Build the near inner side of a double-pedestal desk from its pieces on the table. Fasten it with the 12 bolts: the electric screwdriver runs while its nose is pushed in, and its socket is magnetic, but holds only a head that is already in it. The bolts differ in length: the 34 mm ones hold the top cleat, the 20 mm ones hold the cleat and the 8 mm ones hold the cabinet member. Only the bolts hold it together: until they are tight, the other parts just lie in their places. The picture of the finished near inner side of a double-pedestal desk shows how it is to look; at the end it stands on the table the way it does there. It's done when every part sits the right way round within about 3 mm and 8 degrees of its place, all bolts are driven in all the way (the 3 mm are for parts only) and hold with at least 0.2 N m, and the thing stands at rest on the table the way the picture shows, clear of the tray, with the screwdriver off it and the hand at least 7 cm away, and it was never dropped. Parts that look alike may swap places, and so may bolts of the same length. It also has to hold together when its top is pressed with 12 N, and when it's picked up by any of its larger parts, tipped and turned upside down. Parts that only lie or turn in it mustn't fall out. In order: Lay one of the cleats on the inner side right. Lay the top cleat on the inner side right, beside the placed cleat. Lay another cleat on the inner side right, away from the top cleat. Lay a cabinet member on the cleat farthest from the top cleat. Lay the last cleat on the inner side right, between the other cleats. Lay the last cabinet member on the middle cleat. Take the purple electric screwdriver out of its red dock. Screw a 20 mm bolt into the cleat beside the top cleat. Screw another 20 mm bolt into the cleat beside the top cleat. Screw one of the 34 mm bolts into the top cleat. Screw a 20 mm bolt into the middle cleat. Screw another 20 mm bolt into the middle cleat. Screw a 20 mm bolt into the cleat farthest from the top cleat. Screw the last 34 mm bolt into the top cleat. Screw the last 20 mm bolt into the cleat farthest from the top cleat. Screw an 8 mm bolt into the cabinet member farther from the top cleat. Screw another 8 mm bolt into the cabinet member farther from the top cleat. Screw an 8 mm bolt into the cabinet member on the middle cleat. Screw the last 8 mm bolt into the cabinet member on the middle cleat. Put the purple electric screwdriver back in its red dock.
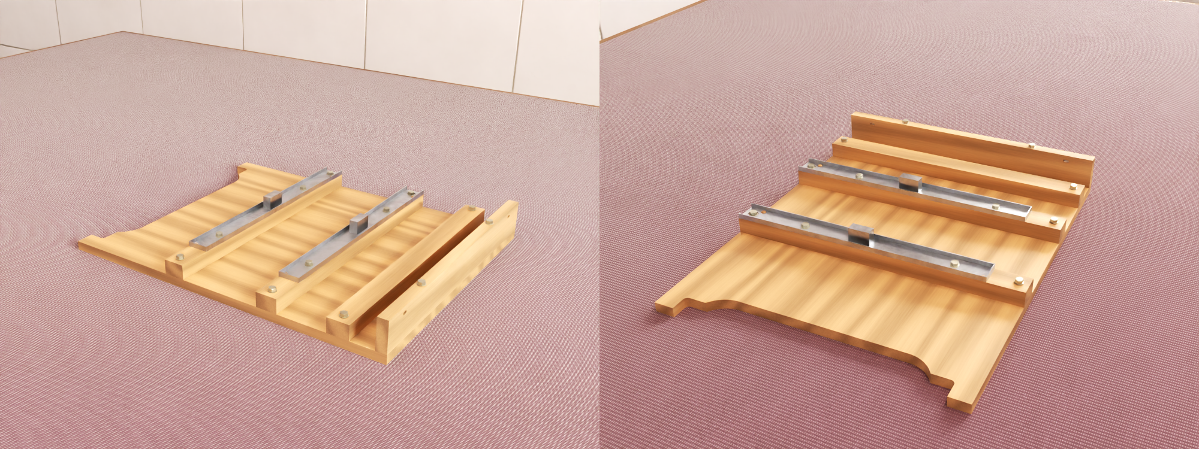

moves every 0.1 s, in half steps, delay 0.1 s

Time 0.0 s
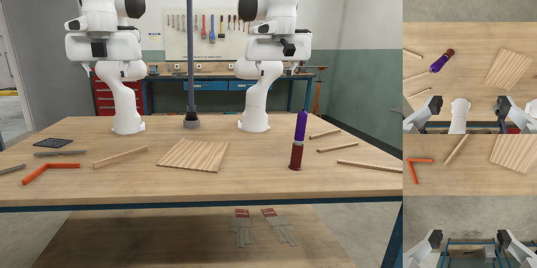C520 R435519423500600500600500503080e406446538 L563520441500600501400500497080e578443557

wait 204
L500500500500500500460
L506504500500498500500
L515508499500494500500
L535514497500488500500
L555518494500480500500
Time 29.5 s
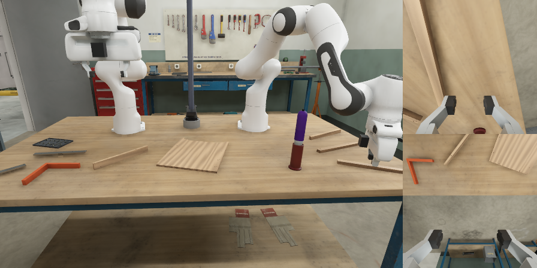C520 R435519423500600500600500503080e406446538 L654594432500600500461500408040e603472511

L499506517
L502510531
L505516545
L507520557
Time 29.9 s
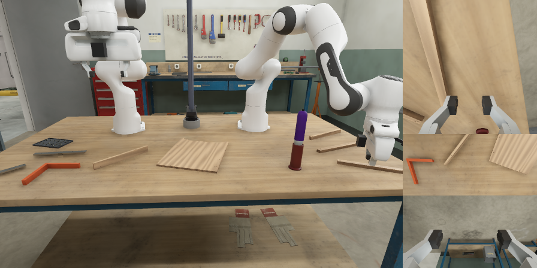C520 R435519423500600500600500503080e406446538 L654595435500600500461500408035e603471512

L505524559
L505524551
L505526539
L502528525
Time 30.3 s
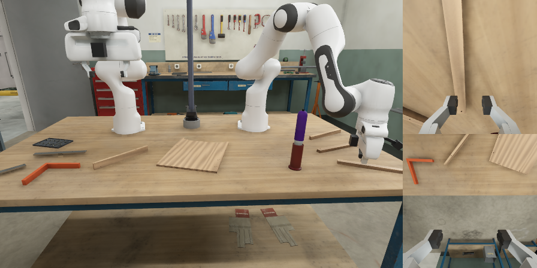C520 R435519423500600500600500503080e406446538 L655600447500600500461500408035e605469514

L500528513
L499526504
L500518500
L500510500
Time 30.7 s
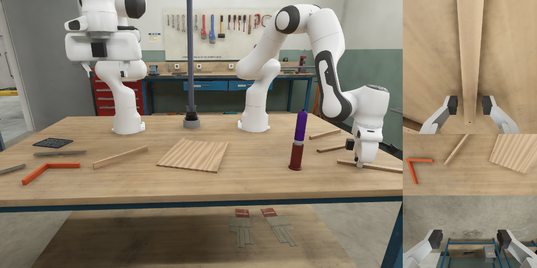C520 R435519423500600500600500503080e406446538 L655606450500600500461500408035e607472513

L500506500500500500465
hold
L500502500
hold
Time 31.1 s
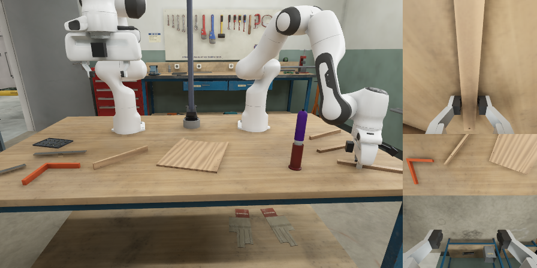C520 R435519423500600500600500503080e406446538 L655607450500600500461500408019e607472512

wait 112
R500500500500500500460
R501504502500502500500 L500498500
R500512506500504500500 L500494500
R503528514500508500500 L502486499
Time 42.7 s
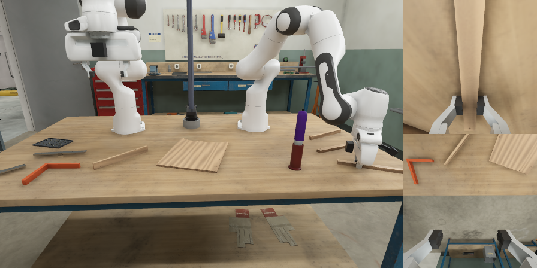C520 R435519423500600500600500502067e406446538 L655607450500600500461500408018e607472512

R503546522500514500500 L502474499
R505564532500520500500 L499464496500504500500
R505578539500524500500 L492458490500508500500
R509586544500526500500 L487460473500512500500
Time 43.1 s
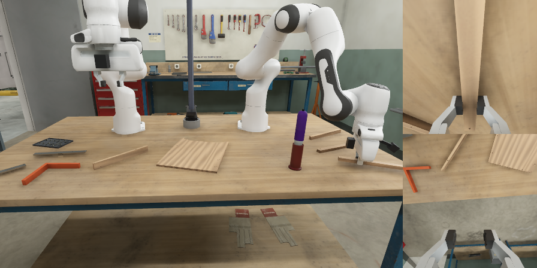C520 R436528427500600500600500493040e406446540 L655602450500600500460500408018e606469514

R509590545500526500500 L478468455502520499500
R508588548500526500500 L469478441502528499500
R505588547500526500500 L462484433500534500500
R507586546500528500500 L459488429498536501500
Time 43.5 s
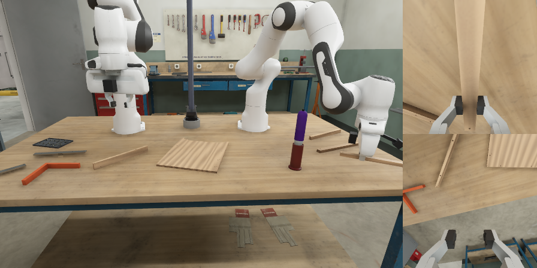C520 R438549438500600500596500471040e407446541 L650595440500600501445501417018e603468514

R509588545500528500500 L455490424500538500500
R507588546500526500500 L452492428500536500500
R505588547500526500500 L450490433500536500500
R505584547500526500500 L445488438498536501500
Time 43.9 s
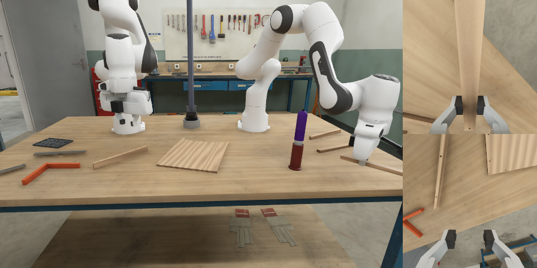C520 R439565446500600500589500454040e408447538 L642593427500600502426501432018e601471510

R505586547500526500500 L436490442498536501500
R504580543500524500500 L432492449500536500500
R503574539500522500500 L430498456500536500500
R503556528498516501500 L426498464501536502500
